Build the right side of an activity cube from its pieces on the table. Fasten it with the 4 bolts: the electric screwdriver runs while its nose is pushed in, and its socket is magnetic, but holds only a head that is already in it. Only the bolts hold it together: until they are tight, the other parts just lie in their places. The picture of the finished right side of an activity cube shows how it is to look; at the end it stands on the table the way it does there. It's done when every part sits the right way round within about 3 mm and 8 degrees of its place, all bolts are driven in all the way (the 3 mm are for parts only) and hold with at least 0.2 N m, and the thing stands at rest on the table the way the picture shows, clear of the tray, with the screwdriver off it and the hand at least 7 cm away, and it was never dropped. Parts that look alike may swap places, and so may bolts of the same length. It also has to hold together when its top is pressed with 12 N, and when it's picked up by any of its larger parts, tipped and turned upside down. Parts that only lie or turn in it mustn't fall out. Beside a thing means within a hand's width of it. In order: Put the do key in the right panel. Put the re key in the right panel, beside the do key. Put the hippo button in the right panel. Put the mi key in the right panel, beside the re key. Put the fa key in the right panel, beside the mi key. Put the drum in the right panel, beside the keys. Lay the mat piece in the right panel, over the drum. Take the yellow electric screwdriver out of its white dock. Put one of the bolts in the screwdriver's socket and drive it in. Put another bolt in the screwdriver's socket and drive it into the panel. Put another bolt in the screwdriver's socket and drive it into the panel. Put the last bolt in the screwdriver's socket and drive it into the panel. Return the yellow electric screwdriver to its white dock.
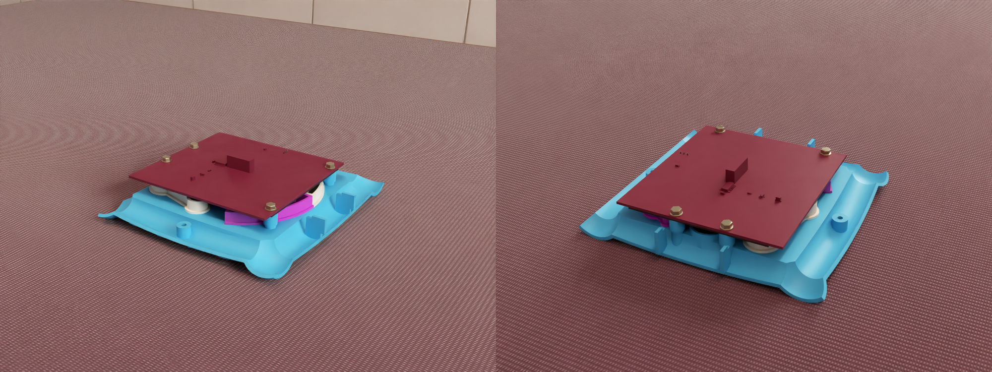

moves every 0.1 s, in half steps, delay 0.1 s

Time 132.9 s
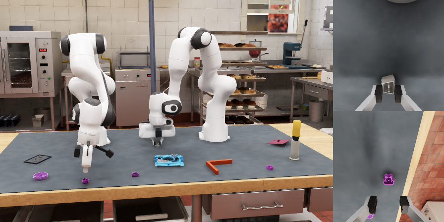C512 R412645608487599497519499402038e395518695 L483657740500600500598500521019e533509752

L500446473500500498500
L503438450501498496500
L510444428503496495500
L516454416503496493500
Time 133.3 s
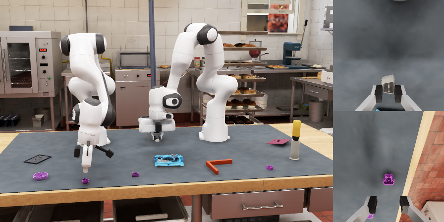C512 R412645608487599497519499402038e395518695 L483647734501600500598499521019e543503756

L522462409503496493500
L528468406501496494500
L534478404501496494500
L538488405501496494500
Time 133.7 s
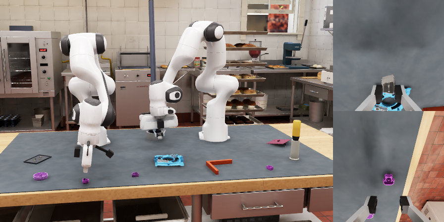C512 R412645608487599497519499402038e395518695 L488638715505600502597494524019e549501757

L543494408501496494500
L550500411501496494500
L555512416501496494500e502514465
L557524424501494494500
